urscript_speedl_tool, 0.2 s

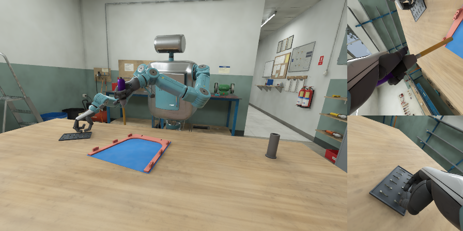R -514 340 872, 9 96 -25, -92 -1 -39, 0, tips 17 37 106, 19 57 108, 6 43 74. L -240 101 680, -15 40 -90, 98 -7 -19, 0, tips 65 -96 79, 21 -34 81, 5 -30 67. Base. Camera 353, 1 24 97, 100 -4 0

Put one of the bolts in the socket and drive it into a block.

speedl(in_tool([-0.012, -0.013, 0.029, -0.01, 0.07, -0.01]), a=5) # right
rq_move(255) # right
set_thumb([0.000, 0.000, 0.000]) # right
set_index([0.000, 0.000, 0.000]) # right
set_middle([0.000, 0.000, 0.000]) # right
speedl(in_tool([0.000, 0.000, 0.000, 0.00, 0.00, 0.00]), a=5) # left
rq_move(254) # left
set_thumb([0.000, 0.000, 0.000]) # left
set_index([0.000, 0.000, 0.000]) # left
set_middle([0.000, 0.000, 0.000]) # left
set_base([0.000, 0.000, 0.00])
